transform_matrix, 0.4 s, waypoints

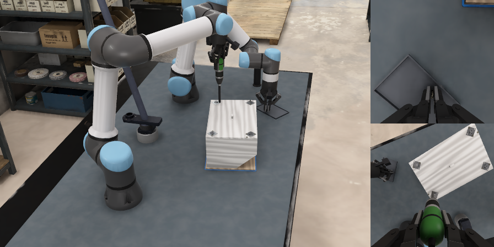R 324 120 354, 0 0 -100, -34 -94 0, 35. L 513 349 30, -4 -7 -100, -99 -15 5, 5. Camera 736 -1582 1143, -28 80 -53, 95 29 -6
right matrix: 0.940 -0.341 0.004 0.324 -0.341 -0.940 -0.001 0.120 0.004 -0.001 -1.000 0.354; gripper: 0.035
left matrix: 0.150 -0.988 -0.045 0.513 -0.987 -0.147 -0.071 0.349 0.063 0.055 -0.997 0.030; gripper: 0.005

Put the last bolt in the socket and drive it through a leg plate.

right matrix: 0.940 -0.342 0.005 0.324 -0.342 -0.940 0.001 0.120 0.004 -0.003 -1.000 0.348; gripper: 0.025
left matrix: 0.149 -0.988 -0.036 0.512 -0.989 -0.149 -0.002 0.352 -0.004 0.036 -0.999 0.028; gripper: 0.007
